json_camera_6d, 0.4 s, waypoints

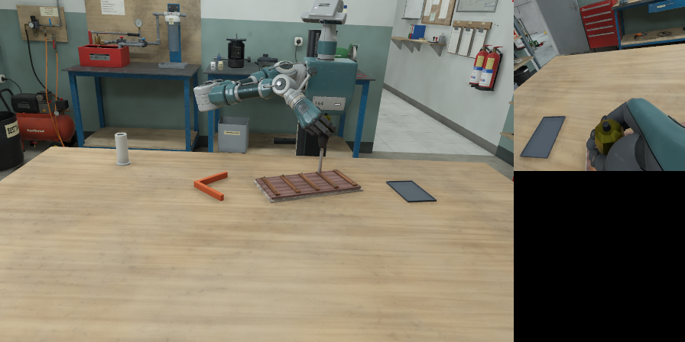R 245 -130 1269, 72 63 29, 0 42 -91, 0, tips 15 40 122, 24 48 123, 6 50 124, -10 44 55, -22 42 51. Base. Camera 527, 4 -92 -38
{"arm": {"position": [0.245, -0.130, 1.269], "rotation": [0.693, -0.656, -0.299, 0.004, 0.419, -0.908], "gripper": 0.000, "thumb": [0.015, 0.040, 0.122], "index": [0.024, 0.048, 0.123], "middle": [0.006, 0.050, 0.124], "ring": [-0.010, 0.044, 0.055], "little": [-0.022, 0.042, 0.051]}, "base": [0.000, 0.000, 0.000]}

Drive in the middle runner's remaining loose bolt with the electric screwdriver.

{"arm": {"position": [0.251, -0.133, 1.268], "rotation": [0.725, -0.625, -0.291, 0.002, 0.423, -0.906], "gripper": 0.000, "thumb": [0.013, 0.068, 0.108], "index": [0.020, 0.039, 0.119], "middle": [0.005, 0.034, 0.112], "ring": [-0.010, 0.042, 0.057], "little": [-0.021, 0.041, 0.051]}, "base": [0.000, 0.000, 0.000]}
